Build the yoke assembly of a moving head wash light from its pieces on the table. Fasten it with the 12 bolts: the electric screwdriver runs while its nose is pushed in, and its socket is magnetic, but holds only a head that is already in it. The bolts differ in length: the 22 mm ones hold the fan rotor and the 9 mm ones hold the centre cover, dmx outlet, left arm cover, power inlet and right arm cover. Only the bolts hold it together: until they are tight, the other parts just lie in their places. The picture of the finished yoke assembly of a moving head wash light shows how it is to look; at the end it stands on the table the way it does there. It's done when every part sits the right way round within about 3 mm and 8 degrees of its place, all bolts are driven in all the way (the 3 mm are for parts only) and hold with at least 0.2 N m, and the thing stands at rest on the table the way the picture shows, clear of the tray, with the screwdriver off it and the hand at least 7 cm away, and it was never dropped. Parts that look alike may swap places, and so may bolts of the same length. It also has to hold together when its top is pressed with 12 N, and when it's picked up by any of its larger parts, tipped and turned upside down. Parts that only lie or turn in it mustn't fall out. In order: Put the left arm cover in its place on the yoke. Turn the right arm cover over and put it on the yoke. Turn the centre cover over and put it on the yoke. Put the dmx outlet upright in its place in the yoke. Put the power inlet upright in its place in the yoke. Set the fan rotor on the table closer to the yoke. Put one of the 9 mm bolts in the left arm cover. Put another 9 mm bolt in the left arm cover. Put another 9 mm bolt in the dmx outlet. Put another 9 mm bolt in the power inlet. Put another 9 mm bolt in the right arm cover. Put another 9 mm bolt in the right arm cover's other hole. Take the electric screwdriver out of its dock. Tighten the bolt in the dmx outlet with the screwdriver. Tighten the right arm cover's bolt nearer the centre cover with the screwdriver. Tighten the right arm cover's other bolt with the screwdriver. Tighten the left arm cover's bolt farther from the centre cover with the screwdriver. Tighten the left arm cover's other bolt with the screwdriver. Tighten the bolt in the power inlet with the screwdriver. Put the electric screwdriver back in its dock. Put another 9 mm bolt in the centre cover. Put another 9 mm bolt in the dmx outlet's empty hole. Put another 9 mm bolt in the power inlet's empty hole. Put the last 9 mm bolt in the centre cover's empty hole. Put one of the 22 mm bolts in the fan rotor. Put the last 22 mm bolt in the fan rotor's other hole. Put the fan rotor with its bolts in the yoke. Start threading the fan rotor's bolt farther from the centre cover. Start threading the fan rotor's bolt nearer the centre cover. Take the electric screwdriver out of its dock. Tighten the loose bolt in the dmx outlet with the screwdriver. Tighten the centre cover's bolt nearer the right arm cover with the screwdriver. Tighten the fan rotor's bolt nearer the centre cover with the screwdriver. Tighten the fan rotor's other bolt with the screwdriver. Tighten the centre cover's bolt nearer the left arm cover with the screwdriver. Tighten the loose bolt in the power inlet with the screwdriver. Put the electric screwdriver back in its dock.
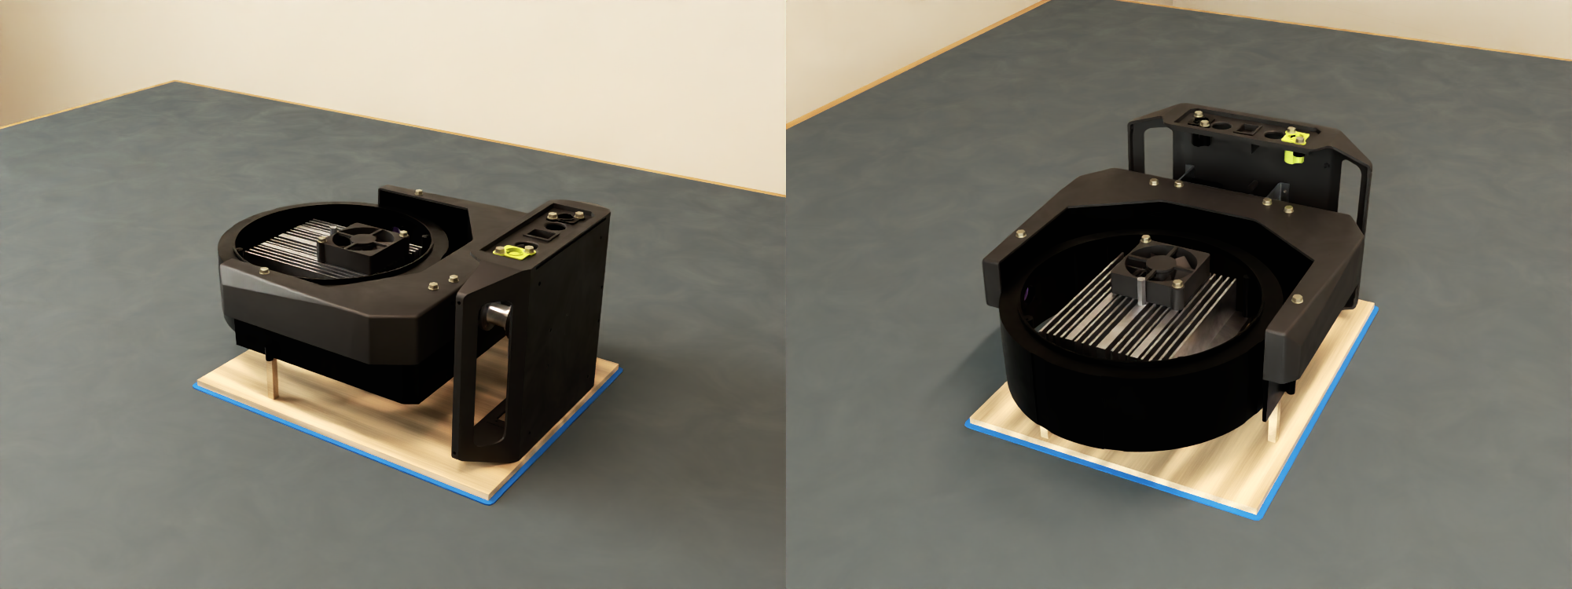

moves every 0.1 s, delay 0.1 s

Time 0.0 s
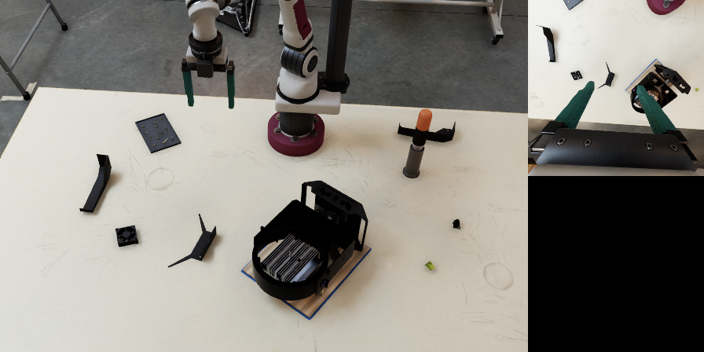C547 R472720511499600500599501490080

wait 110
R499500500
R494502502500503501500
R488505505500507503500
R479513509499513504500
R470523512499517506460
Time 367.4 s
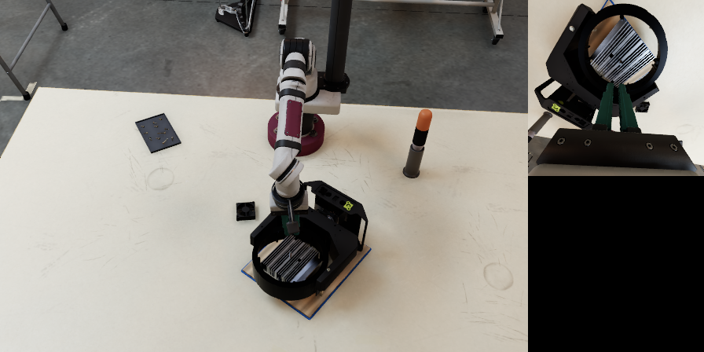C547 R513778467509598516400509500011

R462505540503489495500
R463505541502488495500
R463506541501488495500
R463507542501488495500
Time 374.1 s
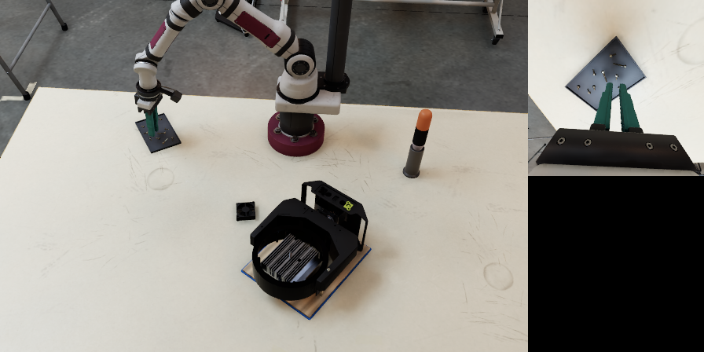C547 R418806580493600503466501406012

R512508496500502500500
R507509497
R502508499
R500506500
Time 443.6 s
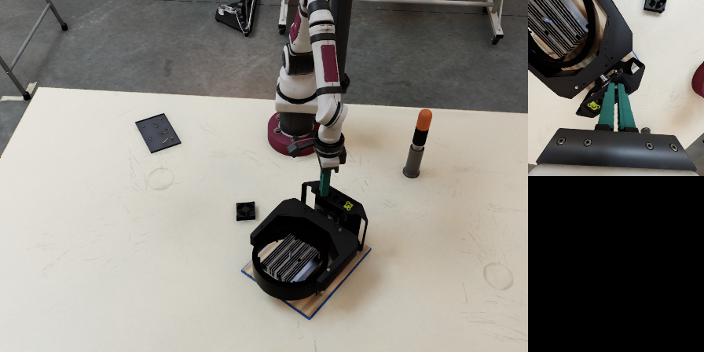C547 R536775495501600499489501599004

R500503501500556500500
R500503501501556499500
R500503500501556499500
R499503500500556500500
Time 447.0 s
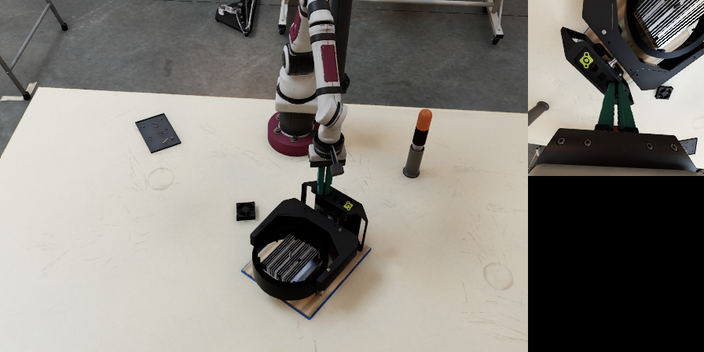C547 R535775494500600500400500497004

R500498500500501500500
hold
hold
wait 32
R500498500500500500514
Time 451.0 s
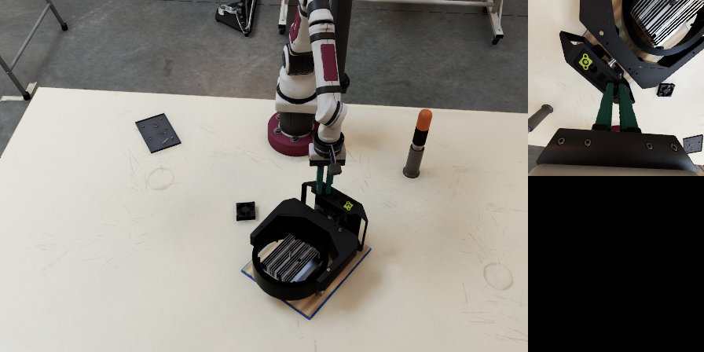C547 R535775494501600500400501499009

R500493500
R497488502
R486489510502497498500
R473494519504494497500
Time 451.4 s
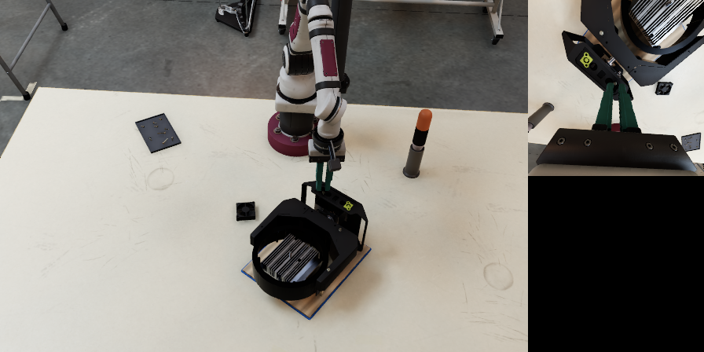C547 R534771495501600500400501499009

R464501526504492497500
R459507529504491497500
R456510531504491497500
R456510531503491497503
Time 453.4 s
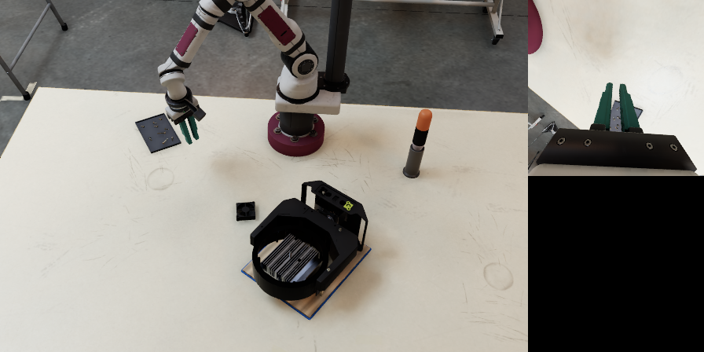C547 R446792558511599511423516438012

R458512534499491503500
R458512535498490503500
R458511535498490504500
R459510536498490505500
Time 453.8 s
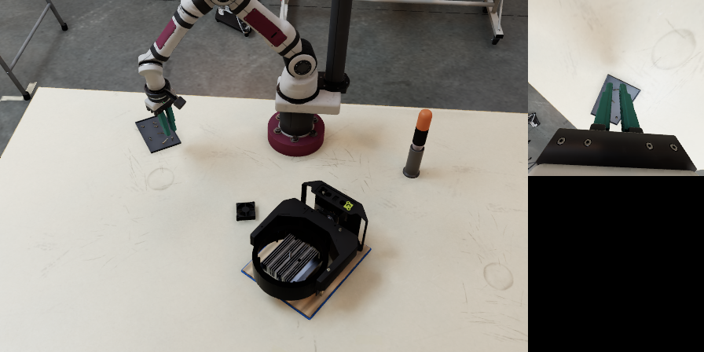C547 R431797571508599509430512429012

R459511536498490506500
R459511535498490507500
R460511533497490507500
R464510528497491507500
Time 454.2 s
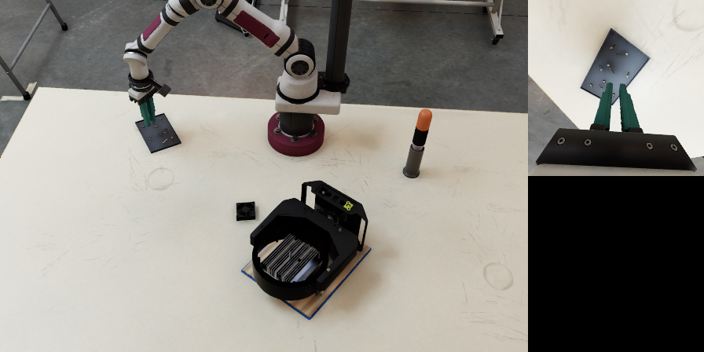C547 R412802587499600504442503418012

R474509520499493506500
R483507512500496505500
R492505506
R497502502
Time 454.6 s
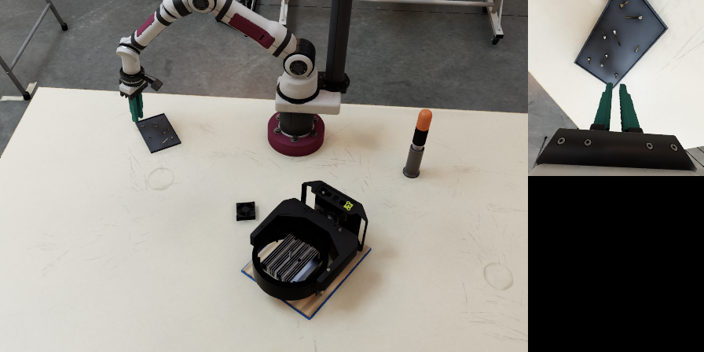C547 R403805594493600501449497414012

hold
hold
hold
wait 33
R504502498
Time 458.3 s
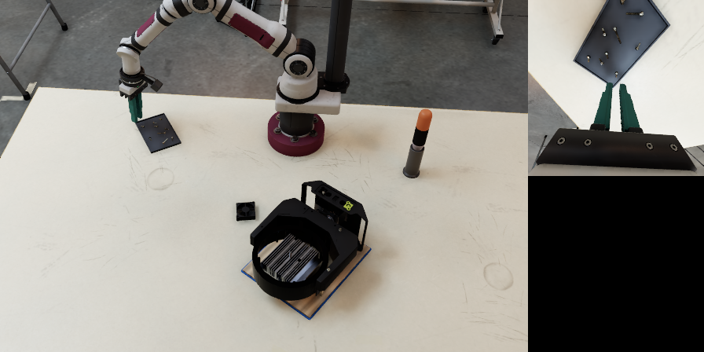C547 R403805594492600502449497414012

R510504494
R513506492
R512507493
R508508495
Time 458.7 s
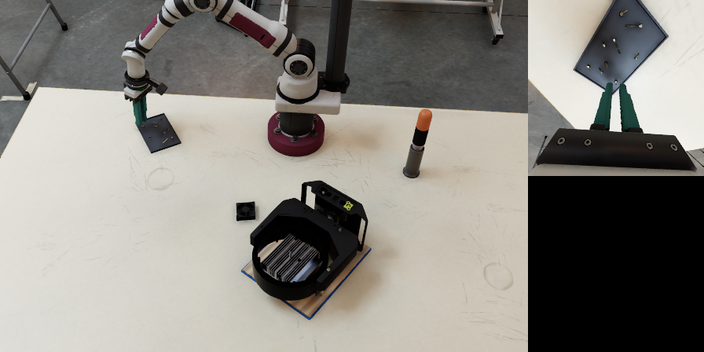C547 R407807592492600502449497414012

R504509498
R501508500
R500505500
hold
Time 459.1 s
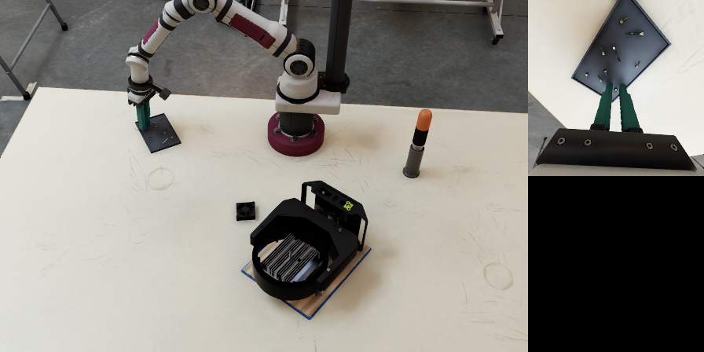C547 R408811591492600502449497414012

R499501500
R499501500499500500488
hold
R500500500500500500500
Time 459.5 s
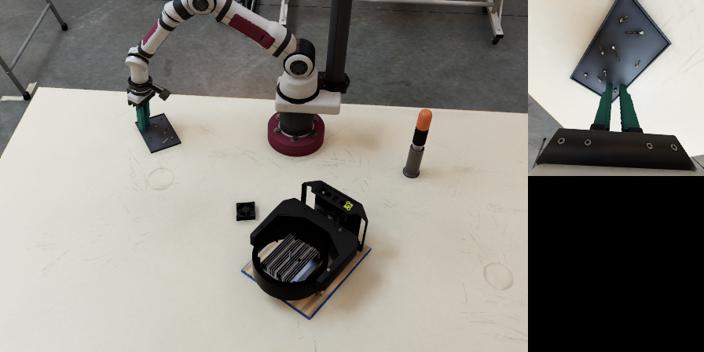C547 R408811591492600501449497414007

hold
hold
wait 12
R501497500
R501490500
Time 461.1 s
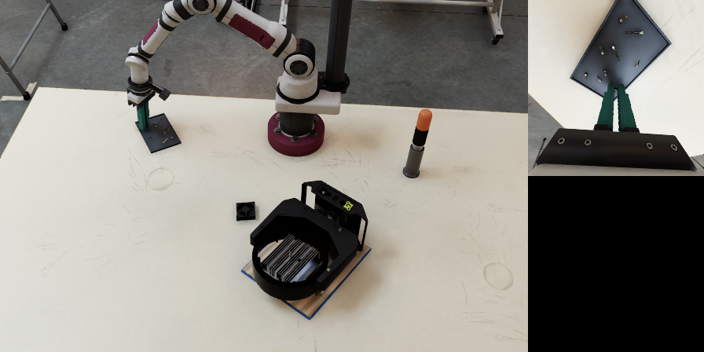C547 R408811591492600501449497414006

R505485493499499498500
R514485482498498494500
R523488470496497489500
R530491462495495485500
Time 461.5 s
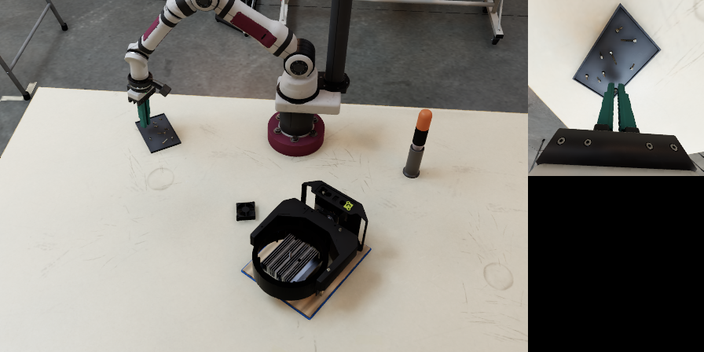C547 R411806588495600500450498413006

R533494458494494483500
R534497457494494482500
R534499457494495482500
R534500457494495482500
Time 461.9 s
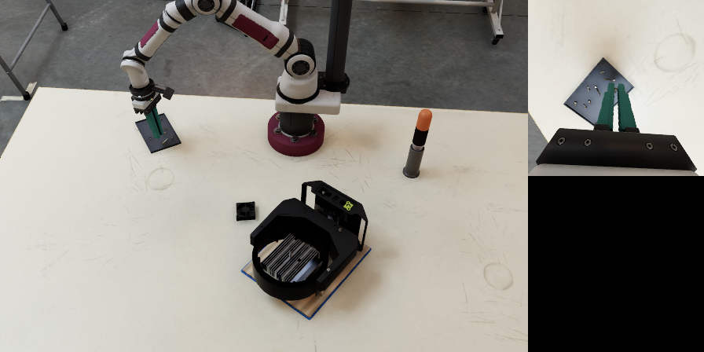C547 R424803571517598494457502410006

R535501457494494481500
R535501457494494480500
R534500457494494480500
R534500457494494480500
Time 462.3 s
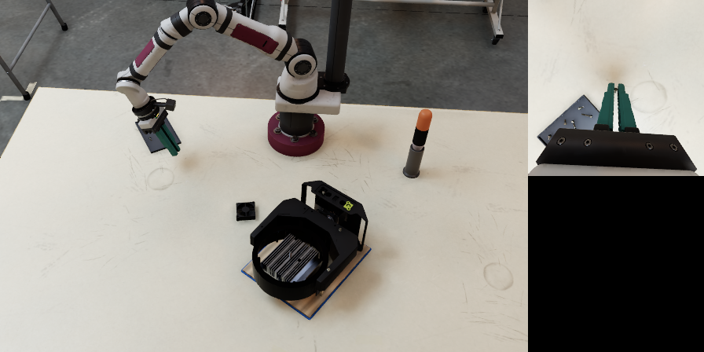C547 R438803553543590490466506406006

R534500457494495481500
R535499457494495481500
R535499458494495481500
R534499458494495481500
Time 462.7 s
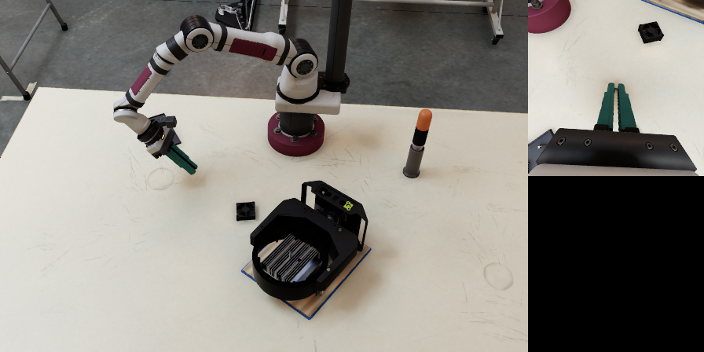C547 R452803536567574490476508403006

R534498459494495482500
R535497459494496482500
R535497460494496483500
R534497460493497483500
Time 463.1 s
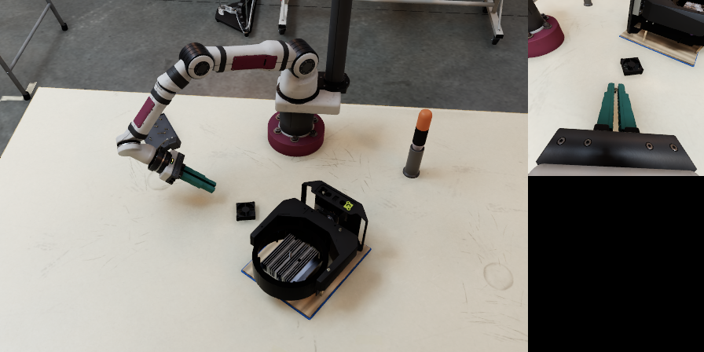C547 R467803518584553491486506401006

R531499464493497485500
R525502471494498488500
R517505481496499492500
R508508491
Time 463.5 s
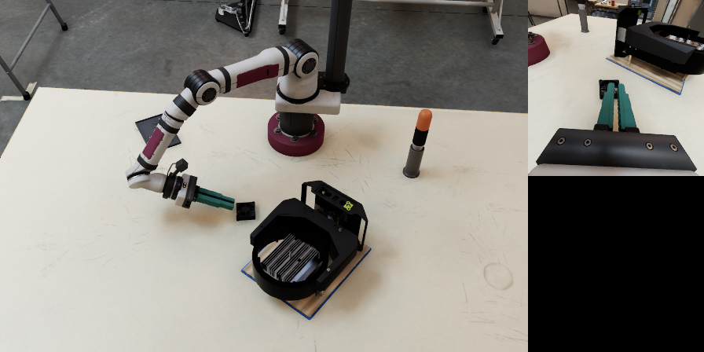C547 R479802504594534493493500400006

R502509497
hold
hold
hold
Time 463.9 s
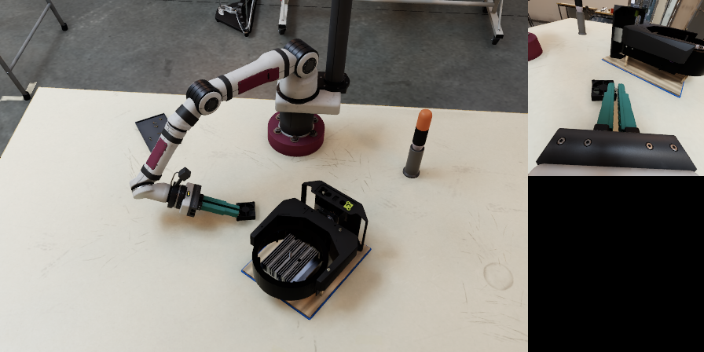C547 R481805502595530492492499400006

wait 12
R500501500
R500502500
R500503500
R500503500
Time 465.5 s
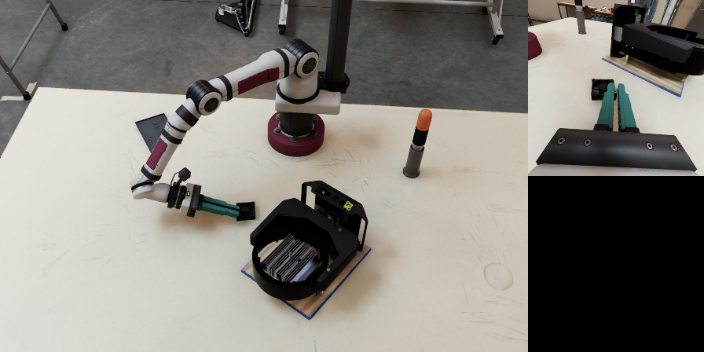C547 R481806502595531492492499400006

hold
R500501500
R500501500
R500501500
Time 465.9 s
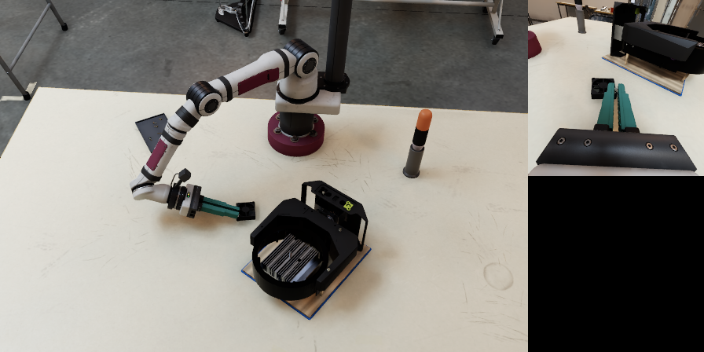C547 R481807502595531492492499400006

R500502500
R500502500
R500502500
hold
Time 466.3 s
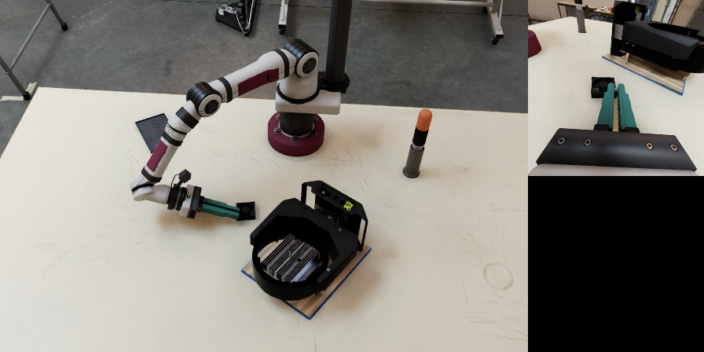C547 R481807502595530492492499400006

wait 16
R500500500500500500515
R500500500500500500506
hold
hold
hold
hold
hold
hold
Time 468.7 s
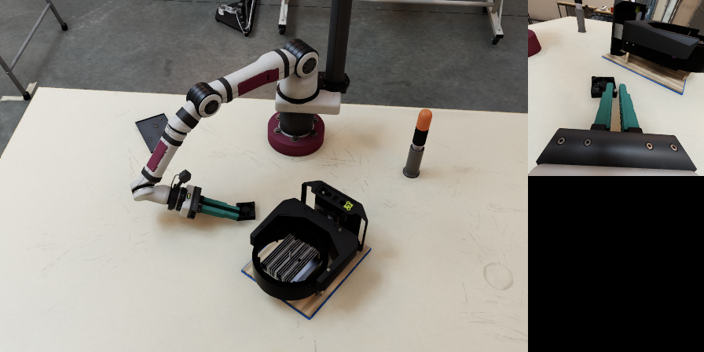C547 R481808502595531492492499400011

hold
R500495500
R500489500
R502490501494493505500
R505494502487485510500
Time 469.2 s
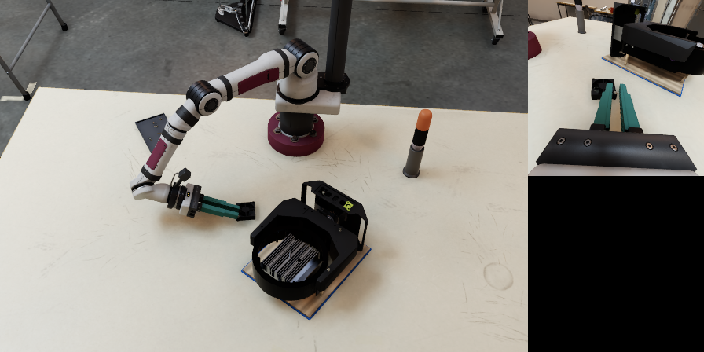C547 R481805502595531492492498400012

R506497503482478512500
R506498503481475513500
R505499503480474513500
R503500503480473512500
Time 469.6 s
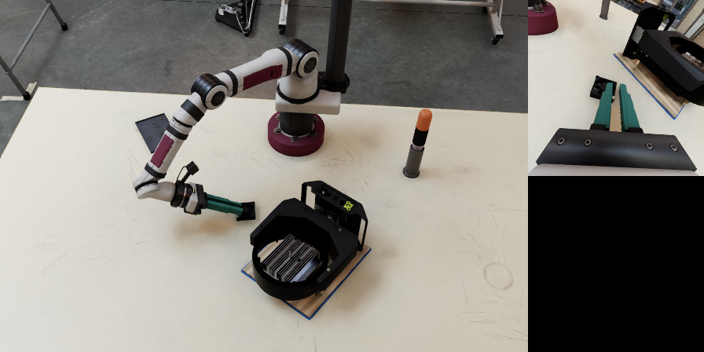C547 R484803502588546509522476405012

R502500502481472511500
R501499501481472511500
R500499501481471510500
R499499501482471510500
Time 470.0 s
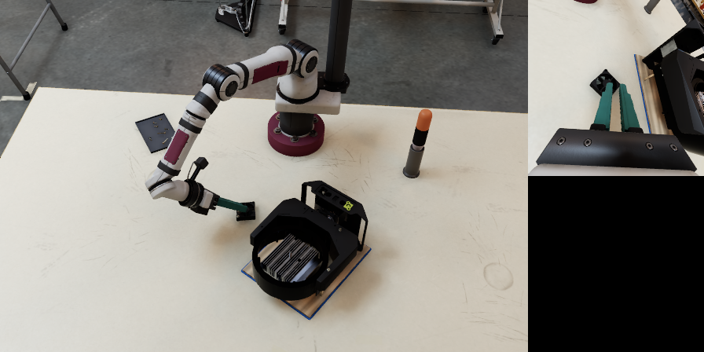C547 R486802503572565525561459433012

R499500500482470510500
R498500499482470509500
R498499499482470509500
R498499498482470509500
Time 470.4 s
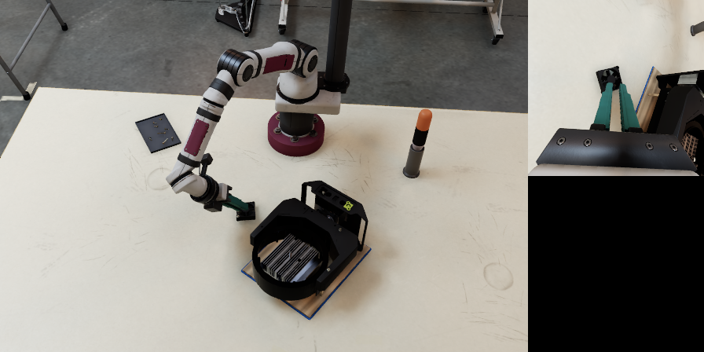C547 R486802504549581532587456479012

R499500497482469509500
R499500497482469508500
R498500497482469508500
R498500496483469509500
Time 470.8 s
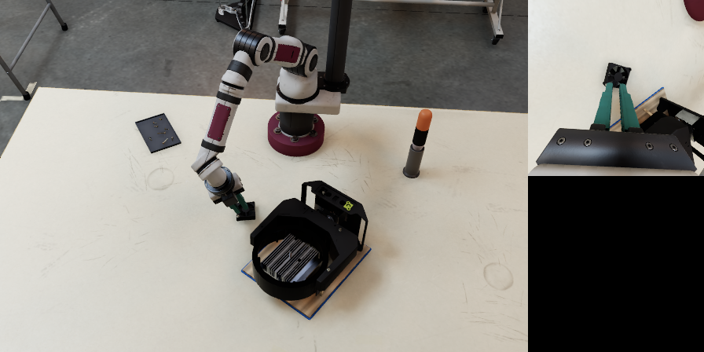C547 R486802504525594524590469530012

R499500496484470509500
R499500496484472509500
R499501496488478507500
R499501497492485505500
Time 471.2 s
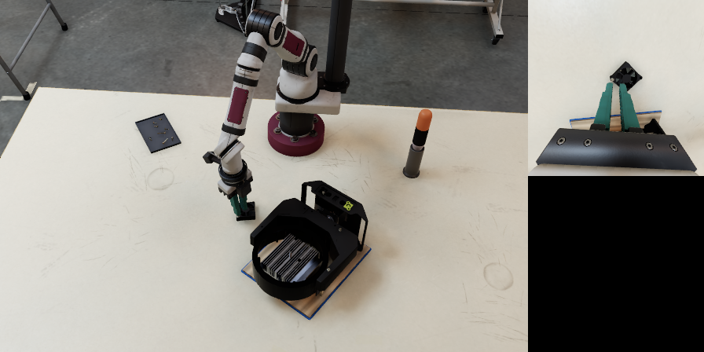C547 R486803503505600506569492572012

R499501498496492503500
hold
hold
hold
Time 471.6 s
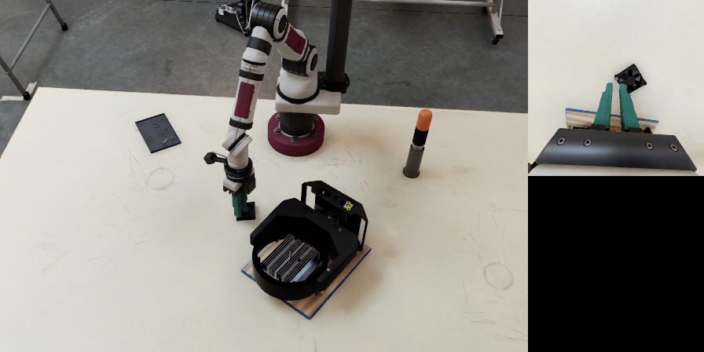C547 R485803503500600499558501581012

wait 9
R499502500
R497506502
R495509504
R495510504
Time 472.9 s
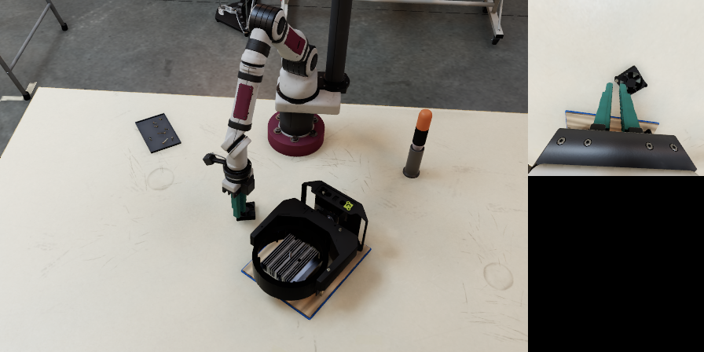C547 R484805503500600500558500581012

R497509502
R499507501
R500504500
hold
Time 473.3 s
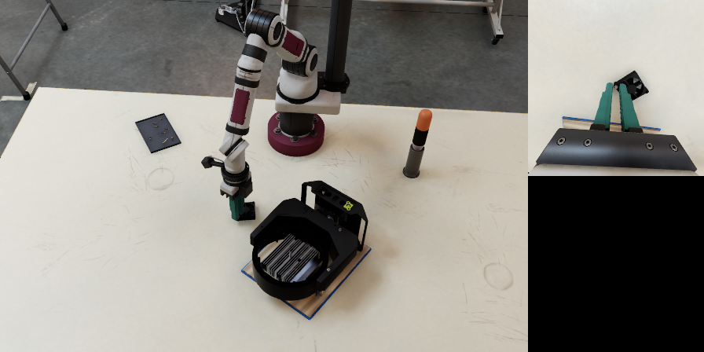C547 R483808504500600500558500581012

hold
R500500500500500500488
hold
hold
hold
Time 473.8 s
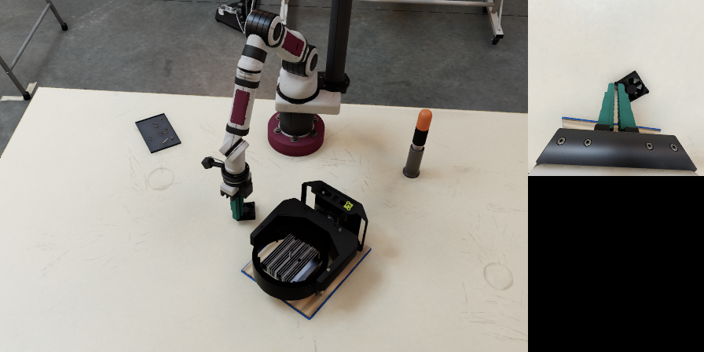C547 R483809504500600500558500581005

hold
hold
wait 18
R500496500
R500490500
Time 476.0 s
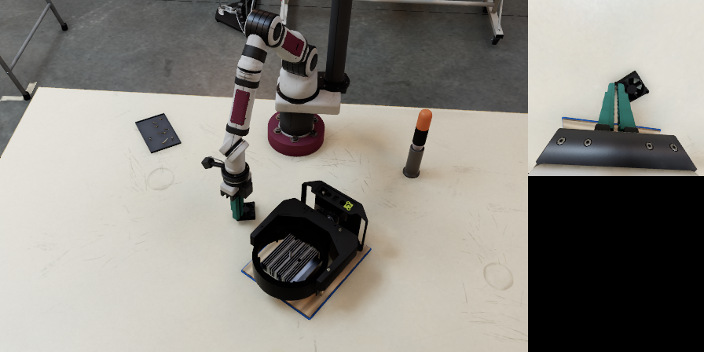C547 R483808504500600500558500581004

R500485500
R502482500500498500500
R511475498501489500500
R521469496503479500500
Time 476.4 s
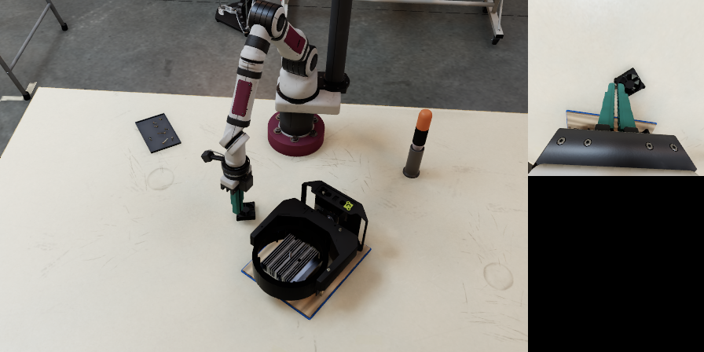C547 R484801504500600499556501583004

R529467494503471500500
R535467493503467499500
R539468492502466498500
R541469490501465498500
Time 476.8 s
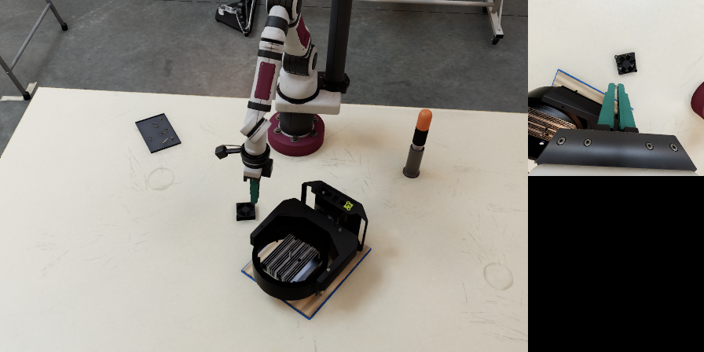C547 R496787501498600503517498599004

R542472487500465497500
R543474485500465497500
R544478483499465497500
R545481481499465497500
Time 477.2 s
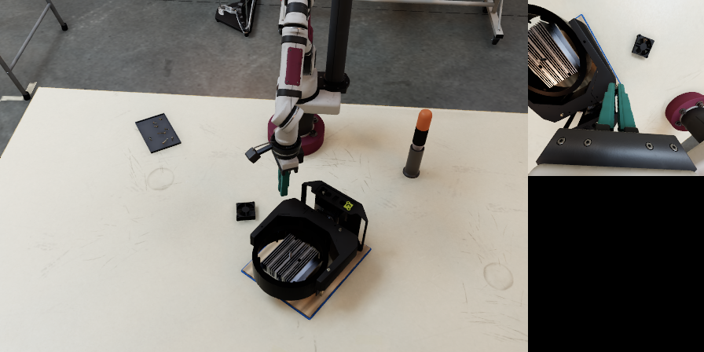C547 R513775496499600502466497594004

R547485480499465497500
R548488481499465497500
R549491482499465498500
R549496483499466498500
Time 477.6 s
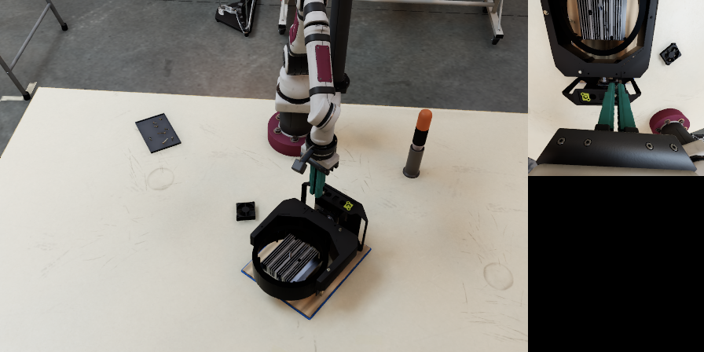C547 R532769488500600502424499565004

R543502487499470499500
R534506490499477499500
R520509494499487499500
R508511497499494499500
